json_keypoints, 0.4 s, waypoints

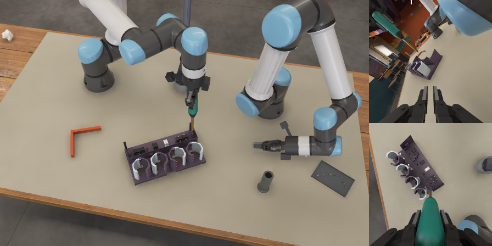R 357 104 1085, -1 1 -100, -100 8 1, 36. L 365 378 878, -2 -95 -31, -70 23 -67, 10. Camera 1122 218 2011, -58 -11 -81, -19 98 0
{"right": {"points": [358.1, 103.4, 1205.1, 384.6, 102.0, 1084.8, 329.0, 106.4, 1085.4]}, "left": {"points": [367.0, 491.7, 915.6, 354.4, 381.1, 868.4, 375.5, 374.1, 888.5]}}

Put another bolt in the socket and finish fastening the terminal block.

{"right": {"points": [355.7, 11.7, 1185.1, 377.5, 10.1, 1064.9, 331.4, 13.8, 1065.3]}, "left": {"points": [374.6, 548.1, 937.6, 370.1, 458.7, 856.2, 372.1, 441.4, 880.7]}}
